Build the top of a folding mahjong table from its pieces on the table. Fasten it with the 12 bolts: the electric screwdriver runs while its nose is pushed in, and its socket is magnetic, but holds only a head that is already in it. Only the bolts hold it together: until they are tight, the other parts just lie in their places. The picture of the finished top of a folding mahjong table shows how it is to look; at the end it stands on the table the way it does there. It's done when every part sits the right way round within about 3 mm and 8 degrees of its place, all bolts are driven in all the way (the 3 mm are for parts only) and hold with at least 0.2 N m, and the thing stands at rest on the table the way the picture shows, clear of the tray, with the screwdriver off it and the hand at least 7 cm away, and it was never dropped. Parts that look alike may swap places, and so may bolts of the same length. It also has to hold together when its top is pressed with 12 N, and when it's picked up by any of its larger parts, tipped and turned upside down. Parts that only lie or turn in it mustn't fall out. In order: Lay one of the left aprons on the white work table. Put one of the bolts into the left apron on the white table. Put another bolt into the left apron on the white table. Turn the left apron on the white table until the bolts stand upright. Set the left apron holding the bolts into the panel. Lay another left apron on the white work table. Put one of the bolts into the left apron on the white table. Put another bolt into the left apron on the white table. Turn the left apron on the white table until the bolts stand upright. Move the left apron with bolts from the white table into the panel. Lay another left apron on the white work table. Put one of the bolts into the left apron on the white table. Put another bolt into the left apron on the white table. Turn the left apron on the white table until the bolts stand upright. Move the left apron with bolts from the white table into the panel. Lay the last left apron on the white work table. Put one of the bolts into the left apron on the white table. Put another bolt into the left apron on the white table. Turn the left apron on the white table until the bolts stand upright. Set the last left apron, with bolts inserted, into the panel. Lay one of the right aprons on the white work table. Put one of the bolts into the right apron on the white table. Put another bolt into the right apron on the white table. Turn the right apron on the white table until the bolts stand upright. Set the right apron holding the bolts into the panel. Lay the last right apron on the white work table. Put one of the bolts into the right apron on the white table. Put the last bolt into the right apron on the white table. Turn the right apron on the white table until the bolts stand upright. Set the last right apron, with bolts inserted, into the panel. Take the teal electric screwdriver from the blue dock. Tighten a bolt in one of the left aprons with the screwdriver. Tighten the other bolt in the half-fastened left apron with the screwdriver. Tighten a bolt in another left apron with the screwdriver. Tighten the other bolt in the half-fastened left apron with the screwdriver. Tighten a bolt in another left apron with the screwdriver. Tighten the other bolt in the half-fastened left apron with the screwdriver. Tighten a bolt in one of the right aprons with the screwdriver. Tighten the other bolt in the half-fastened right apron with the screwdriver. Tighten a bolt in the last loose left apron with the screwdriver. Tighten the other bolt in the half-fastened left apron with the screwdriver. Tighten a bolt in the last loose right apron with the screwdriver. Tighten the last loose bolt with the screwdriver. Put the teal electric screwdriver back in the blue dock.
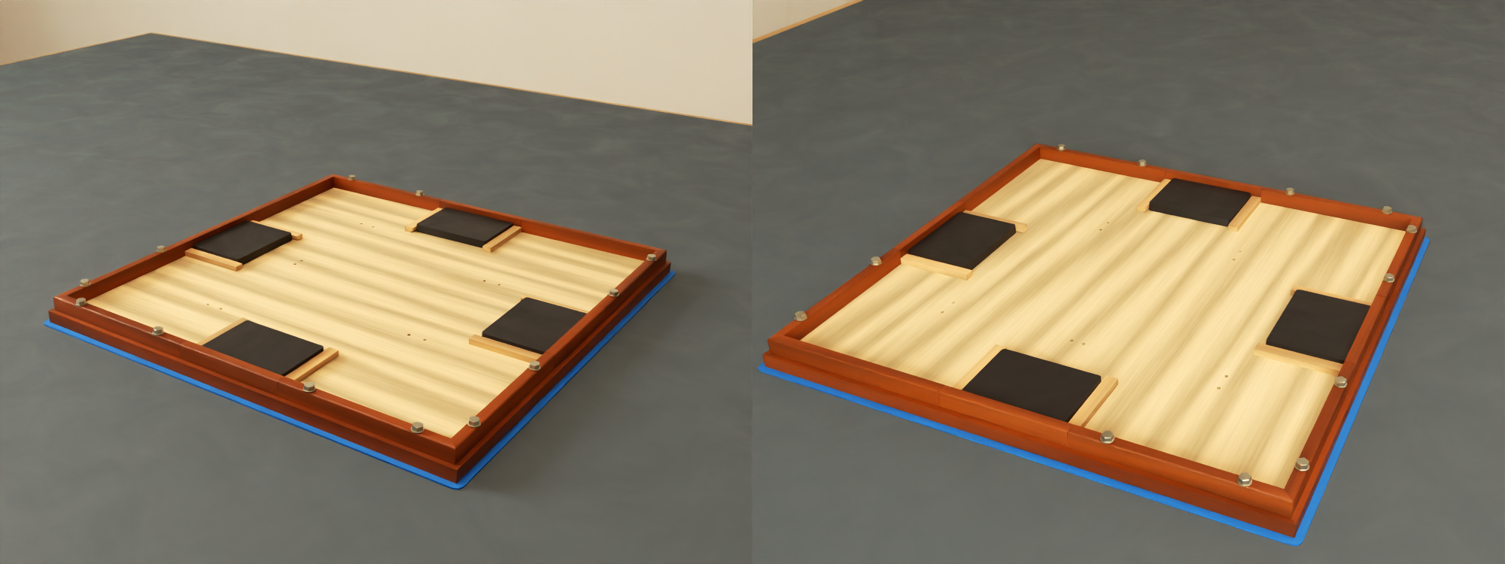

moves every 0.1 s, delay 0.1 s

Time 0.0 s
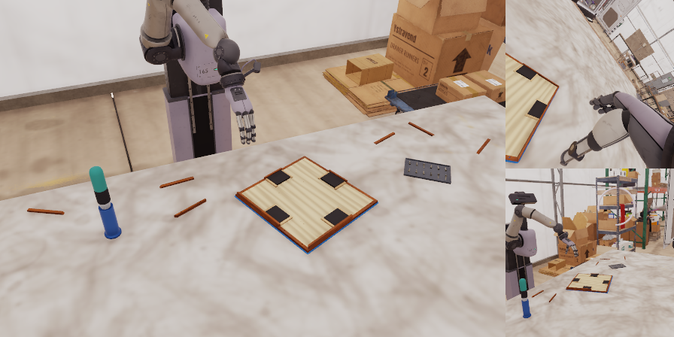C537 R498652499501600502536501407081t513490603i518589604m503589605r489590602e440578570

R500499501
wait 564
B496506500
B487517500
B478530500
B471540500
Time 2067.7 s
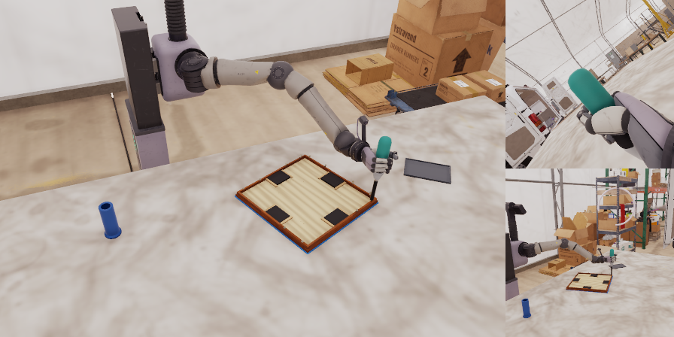C537 R605678499592490463462491408000t530549589i516528565m504526563r493523560e523651577

hold
R499505500
R498506500
hold
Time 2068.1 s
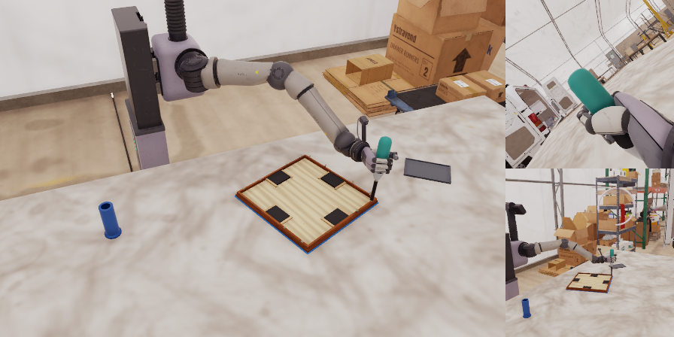C537 R605678499593490463462491408000t530549589i516528565m504526563r493523560e523651577

Rm500513484
hold
hold
hold
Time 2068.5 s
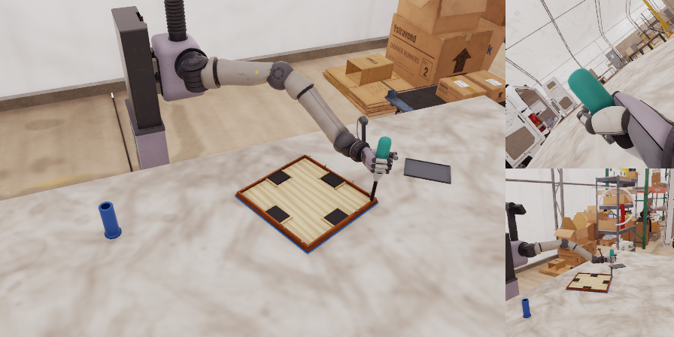C537 R605678499593490463462491408000t530549589i516528565m504526563r493523560e523651577

Rr499512482
Ri500508477
R499506500
hold
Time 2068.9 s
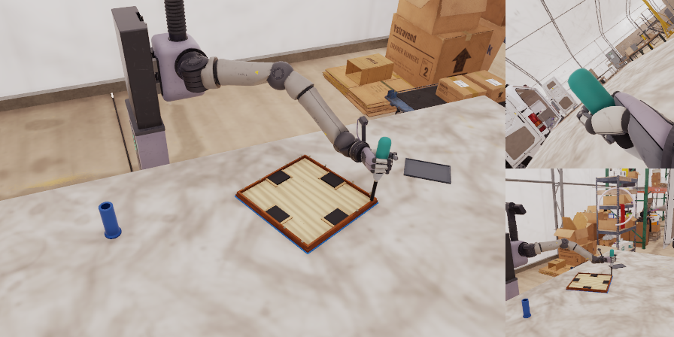C537 R605678499593490463462491408000t530549589i516528565m504526563r493523560e523651577

Rm501513484
R499505499
hold
hold
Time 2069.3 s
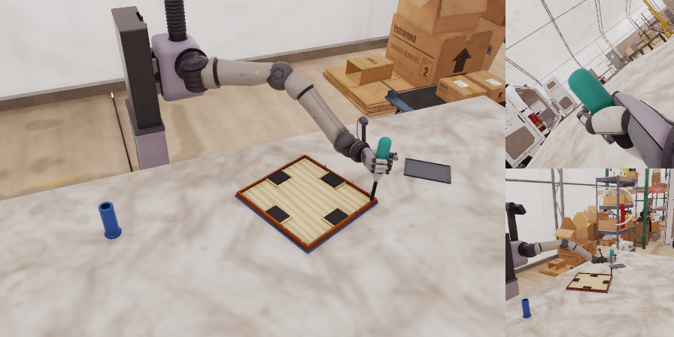C537 R605678499593490463463491408000t530549589i516528565m505526563r493523560e523651577

R498505500
hold
R499506500m500513484
hold
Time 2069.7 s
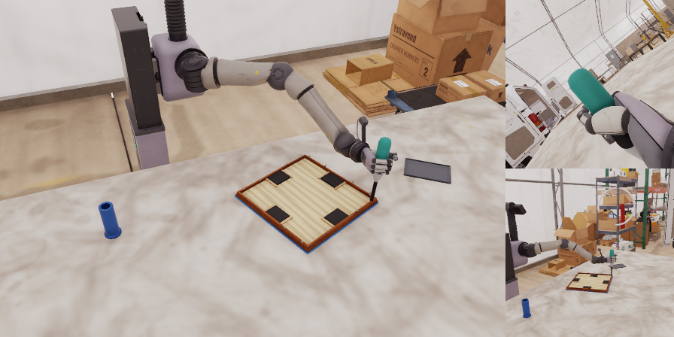C537 R605679499593490463462491408000t530549589i516528565m505526563r493523560e523651577

hold
Rm499513484
hold
hold
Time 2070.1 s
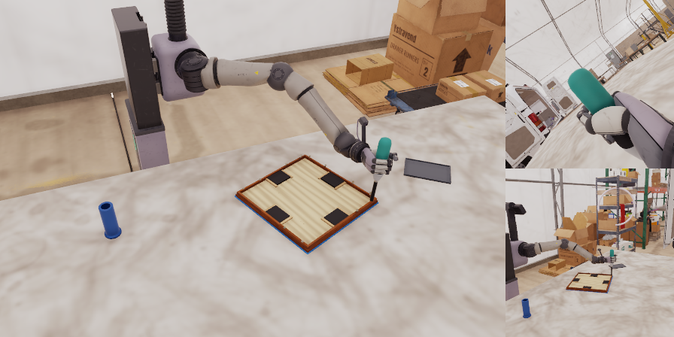C537 R605679499593491463463491408000t530549589i516528565m505526563r493523560e523652577

hold
hold
hold
R498506500
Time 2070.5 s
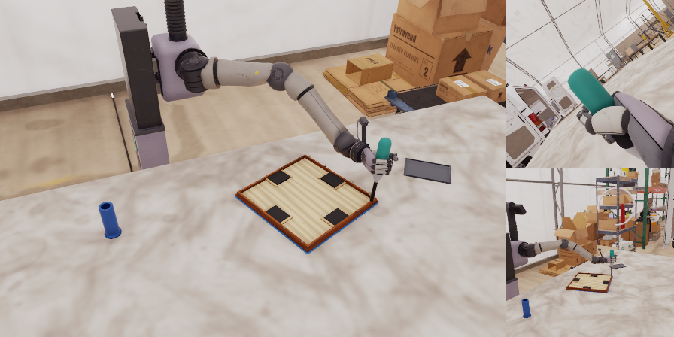C537 R605679499593491463462491408000t530549589i516528565m504526563r493523560e523652577

hold
hold
R499505499
hold
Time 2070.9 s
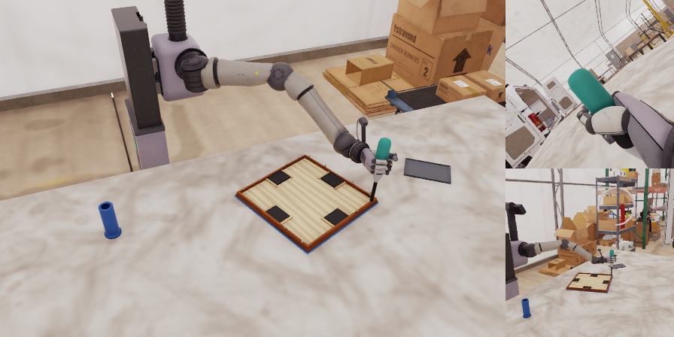C537 R605679499593490463462491408000t530549589i516528565m504526563r493523560e523652577

Rm500513484
hold
hold
hold
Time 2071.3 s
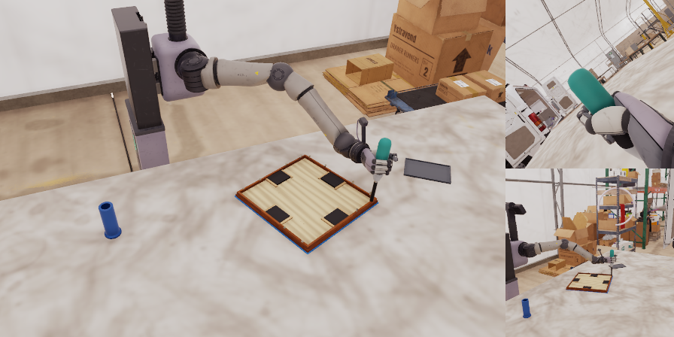C537 R605679499593490463463491408000t530549589i516528565m504526563r493523560e523652577

hold
Ri501508477
hold
R499506500
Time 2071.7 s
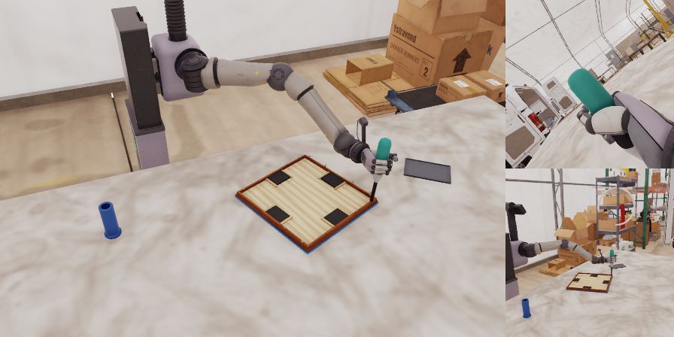C537 R605679499593491463463491408000t530549589i516528565m504526563r493523560e523652577

Rm501513484
hold
hold
hold
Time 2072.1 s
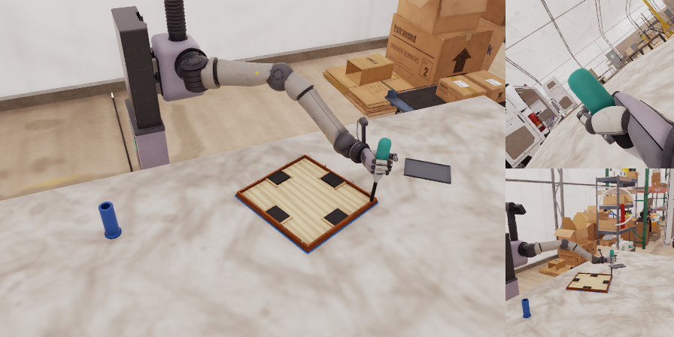C537 R605679499593491463463491408000t530549589i516528565m505526563r493523560e523652577

Rr498512482
Rm500513484
hold
Rm499513484
Ri500508477e497498490
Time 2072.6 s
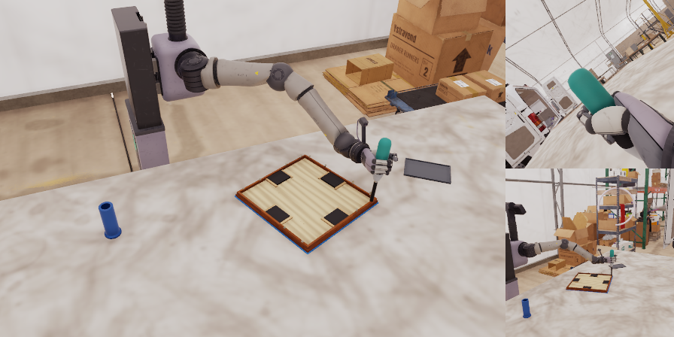C537 R605679499593491463463491408000t530549589i516528565m505526563r493523560e523652577

R498504500
R498501499
R498498499
R498497500
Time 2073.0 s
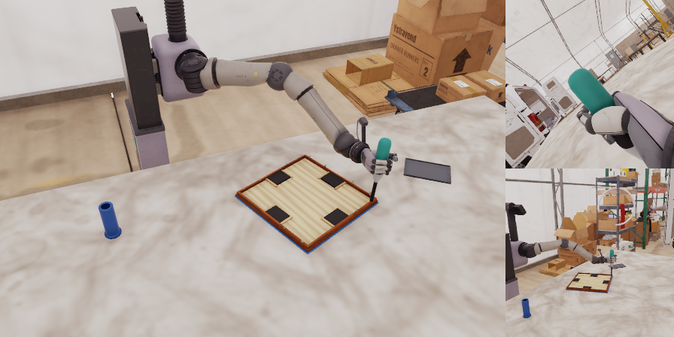C537 R605679499593491463462491408000t530549589i516528565m504526563r493523560e523650575

R498496501
R498495501r499512482
R498493501
hold
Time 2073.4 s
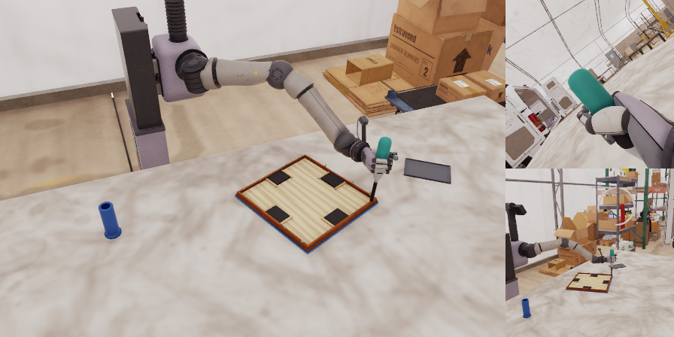C537 R605678498592490463462492408000t530549589i516528565m504526563r493523559e523648575

hold
hold
hold
hold
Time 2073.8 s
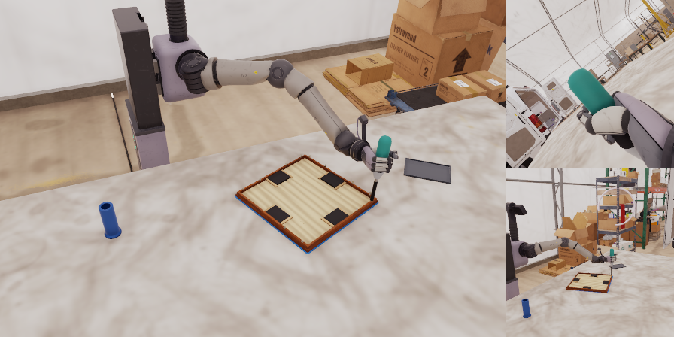C537 R605677499592489463462491408000t530549589i516528565m504526563r493523559e523648575

Rm501513484
Rr500512483
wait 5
Rr499512483
hold
Ri501508477
hold
Rm500513484
hold
hold
R497497500r498512483
R493496496500501500500
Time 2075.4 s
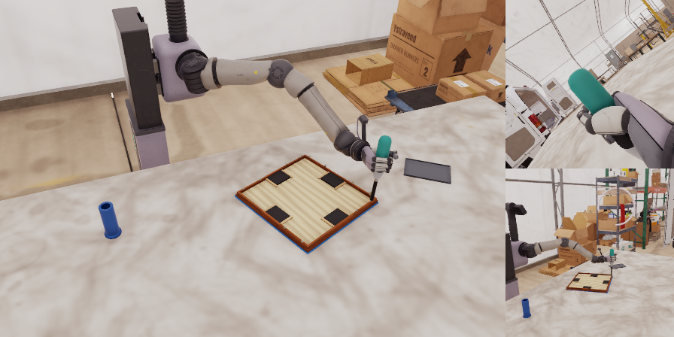C537 R605677499592490463462491408000t530549589i516528565m505526563r493523559e523648575

R487495491500502500500
R478492482500505500500
R471491477500506501500m499513484
R470490475500507500500
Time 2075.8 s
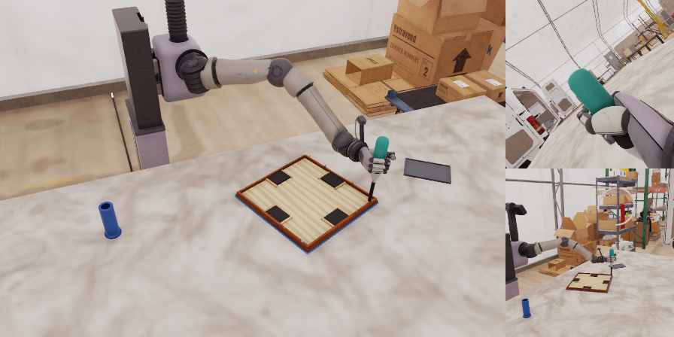C537 R601676495591489461460491409000t530549589i516528565m505526563r493523559e522646574

R474491479500506500500
R481493484
R487495490r499512483
R493496495500501500500
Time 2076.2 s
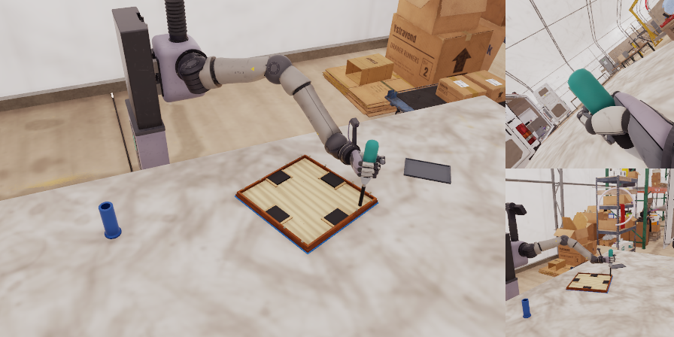C537 R593674487588489455454491412000t530549589i516528565m504526563r492523559e521642572

Rm501513484
R498498501
hold
Rt498512492
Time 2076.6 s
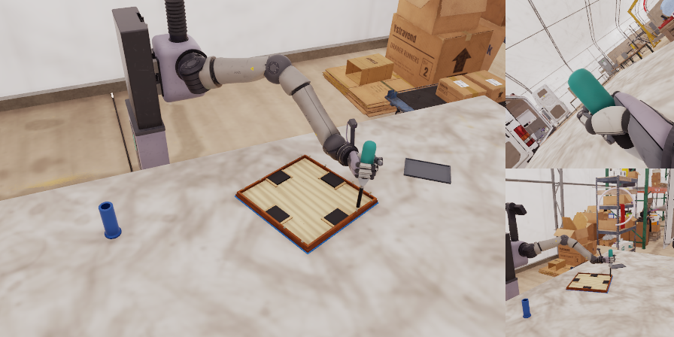C537 R591673486588489454453491412000t530549589i516528565m505526563r493523559e520642571

hold
Rr500512483
hold
Rt498511494
Ri500508477
hold
hold
Rr499512483
hold
hold
Rm500513484
hold
hold
Rr498512483
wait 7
R499499501i501508477
R499501502m499513484r499512483
R498503503
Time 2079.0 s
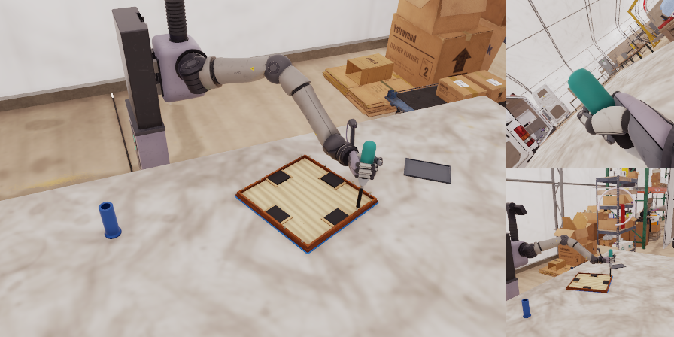C537 R591673486588489454453491412000t530550588i516528565m505526563r493523559e520642571

R498504503
R499503502
R499501501
Rm500513484r500513483
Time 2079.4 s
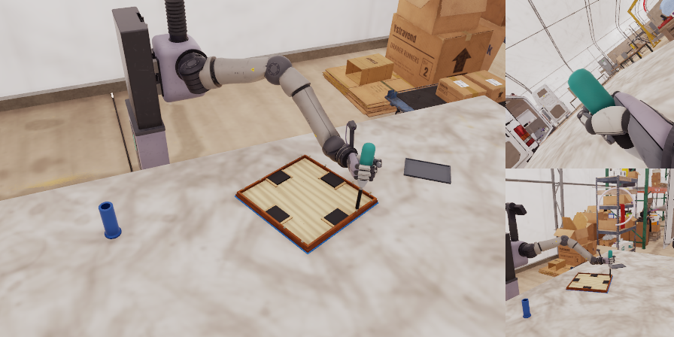C537 R591675486588489454453491412000t530550588i516528565m504526563r493523559e521643571

R498499501
Rm501513484
hold
hold
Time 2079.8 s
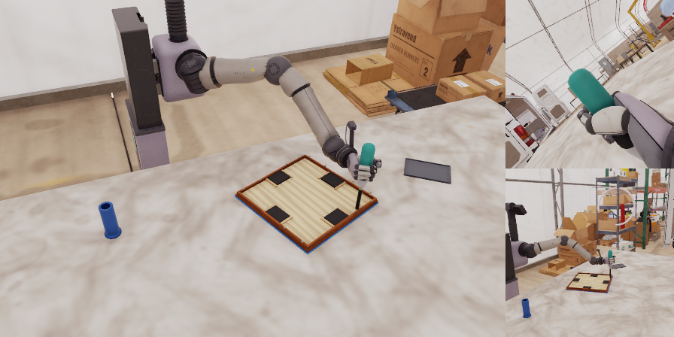C537 R591675486588489454453491412000t530550588i516528565m505526563r493523560e521643571

hold
Rr499512483
hold
hold
R499499500r498512483
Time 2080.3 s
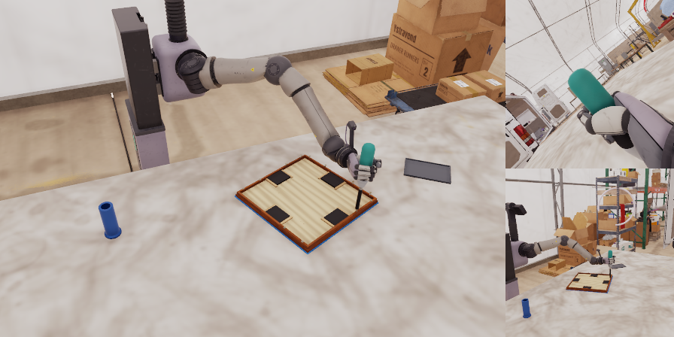C537 R591675486588489454453491412000t530550588i516528565m505526563r493523560e521643571

hold
R499499499t499511494
R499499499
R498499499
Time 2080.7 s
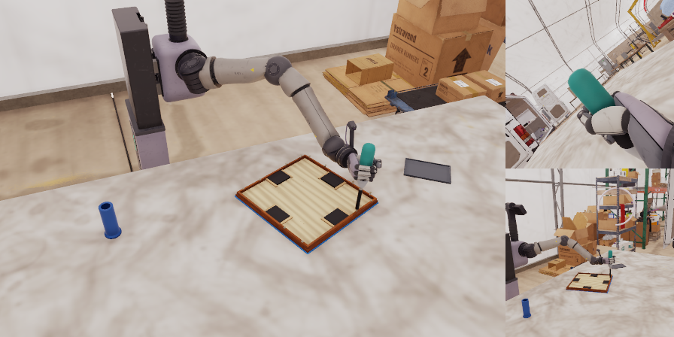C537 R591676486588489454453491412000t530549588i516528565m505526563r493523560e521643571

R498499499
R497499499
hold
R497499499
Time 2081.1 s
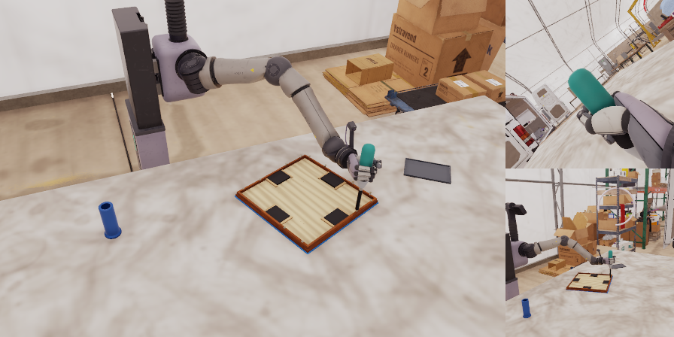C537 R591676486588489454453491412000t531549589i516528565m505526563r493523560e520643571

hold
hold
R499499501500500501500
R499500501m499513484r499512483e502504503
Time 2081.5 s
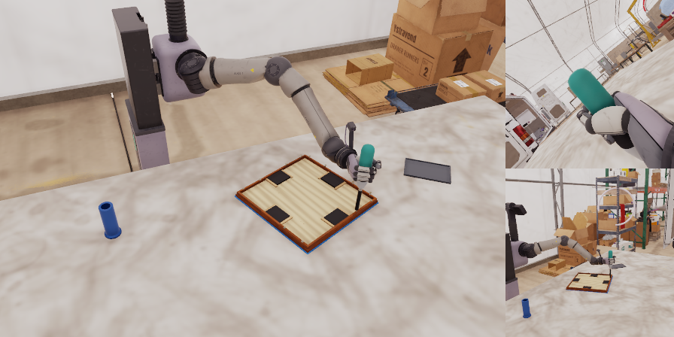C537 R590676485588489454453492412000t531549589i516528565m505526563r493523560e520643570

R500501502i500508477
R500502502
R500502501t498512493
R500502501
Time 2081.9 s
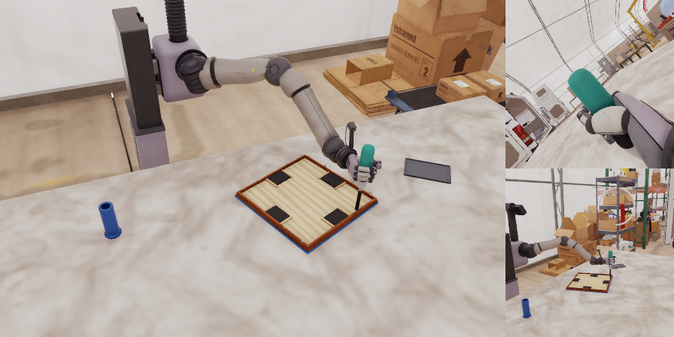C537 R590676485588489454453492412000t531549589i516528565m504526563r493523560e521644571

hold
Rm500513484
R499500501
R499497501
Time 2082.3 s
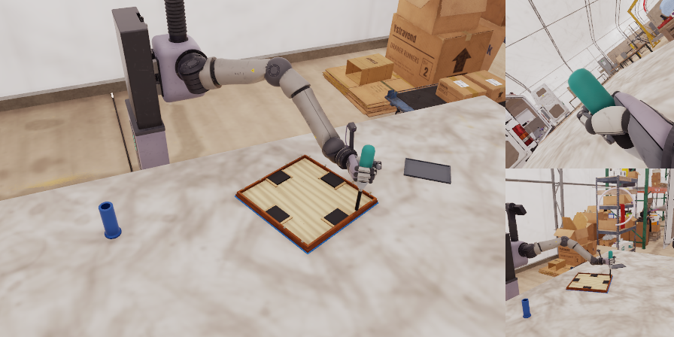C537 R591676485588490454453492412000t530549589i516528565m504526563r493523560e521645571

R499497502
R500497502
Rm501513484
hold
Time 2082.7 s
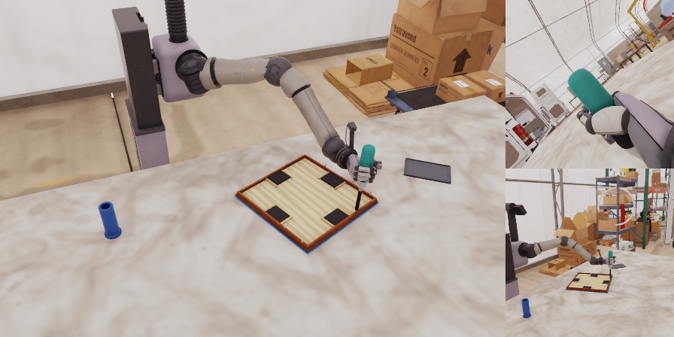C537 R591676486588490454453492412000t530549589i516528565m504526563r493523560e521644572

R499498502500500500500
hold
Rr500512483
hold
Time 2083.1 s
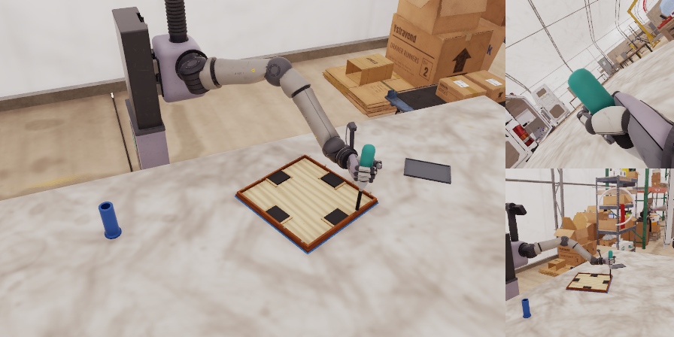C537 R591676486588489454453492412000t530549589i516528565m505526563r493523560e521644572

hold
hold
Rr499512483
Rm500513484
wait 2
R499500501
R499502501i501508477
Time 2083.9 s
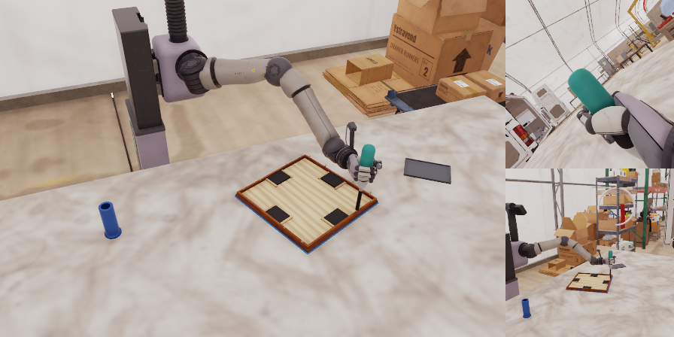C537 R591676486588489454453491412000t530549589i516528565m505526563r493523560e521644572

R499503501
R499504500r498512483
R500504500m499513484
hold
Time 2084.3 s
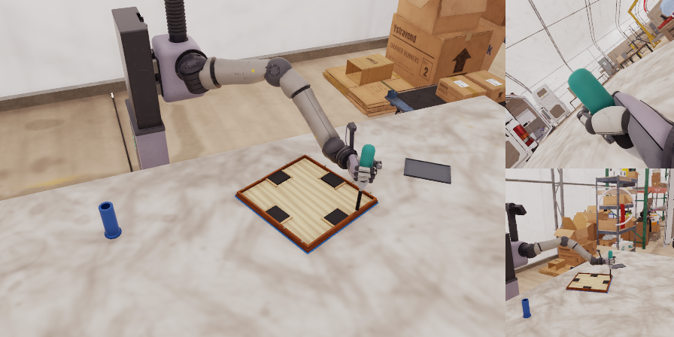C537 R591677486588489454453491412000t530549589i516528565m505526563r493523560e521645571

R499504500
R499504500
R499504500
R499504500
